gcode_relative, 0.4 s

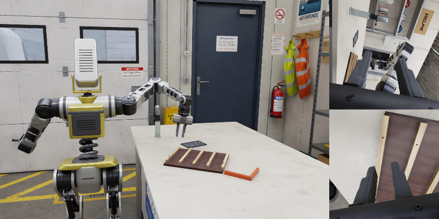R 11 -517 879, 1 16 -99, -17 -97 -16, 24. L 399 73 971, 0 -100 0, 0 0 100, 40. Base. Camera -1454 -124 1301, 96 -20 -17, -20 -98 0

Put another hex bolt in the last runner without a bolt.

T1 G91 G1 X33.9 Y-27.8 Z-3.2 A-2.6 B-14.0 C6.8 S28.0
